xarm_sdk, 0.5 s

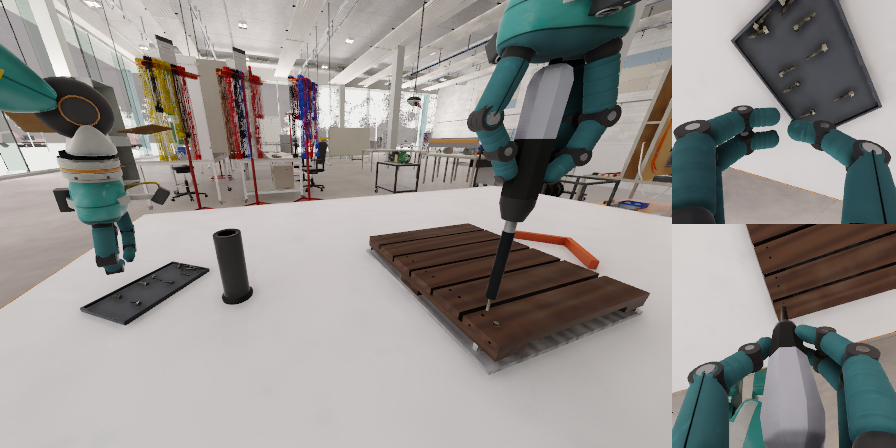R 400 -202 220, -1 -2 -100, 0 -100 2, 18, tips 0 -17 144, 12 18 146, -12 18 146. L 549 327 47, 5 11 -99, -86 -50 -10, 6, tips 0 12 129, 12 -11 131, -12 -11 130. Base. Head -4 20. Camera 195 -7 240, 94 -7 -34, -8 -100 0
right.set_servo_cartesian([400.2, -202.4, 219.8, 178.9, 0.5, -0.2])
right.set_gripper_position(123)
right.move_thumb(0.0, -17.3, 144.1)
right.move_index(11.5, 18.3, 146.0)
right.move_middle(-11.5, 17.7, 145.9)
left.set_servo_cartesian([549.4, 327.5, 46.9, -174.5, 4.2, -59.3])
left.set_gripper_position(41)
left.move_thumb(0.0, 11.8, 129.2)
left.move_index(11.5, -11.4, 130.6)
left.move_middle(-11.5, -11.4, 130.3)
base.move(0.0, 0.0, 0.0)
head.move(-4.3, 20.0)

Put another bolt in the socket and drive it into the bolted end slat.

right.set_servo_cartesian([405.1, -203.0, 212.7, 178.8, 0.4, -0.3])
right.set_gripper_position(22)
right.move_thumb(0.0, 9.7, 130.8)
right.move_index(11.5, -5.4, 135.9)
right.move_middle(-11.5, -6.1, 135.0)
left.set_servo_cartesian([549.3, 327.5, 47.0, -174.5, 4.2, -59.3])
left.move_thumb(0.0, 12.2, 129.3)
left.move_index(11.5, -11.9, 130.6)
left.move_middle(-11.5, -12.0, 130.3)
head.move(-4.2, 20.0)
